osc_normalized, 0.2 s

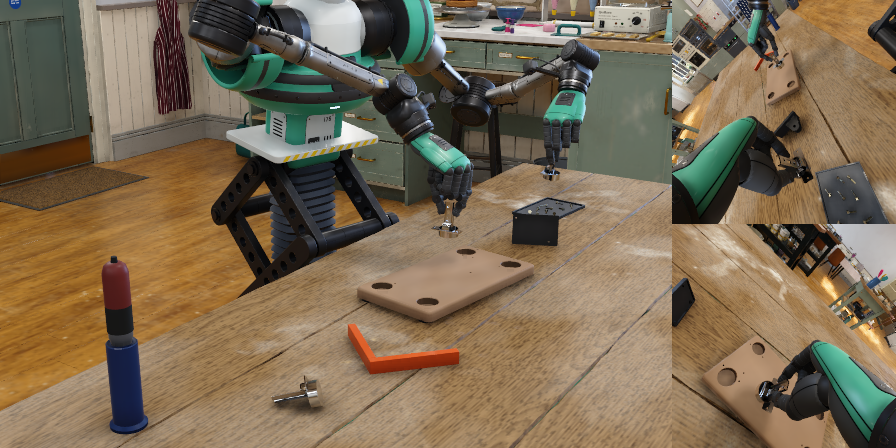R 472 -63 125, 0 -1 -100, 95 32 0, 4, tips 15 33 124, 16 59 125, 7 44 65, -10 42 57, -22 41 52. L 406 323 141, 0 0 -100, -36 93 0, 3, tips 15 -34 124, 16 -60 125, 7 -44 66, -10 -42 58, -22 -41 53. Base. Camera 1516 -1206 594, -73 61 -31, 65 76 -1

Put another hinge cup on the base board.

[-0.010, 0.040, -0.009, 0.000, -0.004, 0.212, 1.00, 0.000, 0.000, 0.000, 0.000, 0.000, 0.000, 0.000, 0.000, 0.000, 0.000, 0.000, 0.000, 0.000, 0.000, 0.000, 0.000, 0.000, 0.000, 0.000, 0.000, 0.000, 1.00, 0.000, 0.000, 0.000, 0.000, 0.000, 0.000, 0.000, 0.000, 0.000, 0.000, 0.000, 0.000, 0.000, 0.000, 0.000, 0.000, 0.000, 0.000]
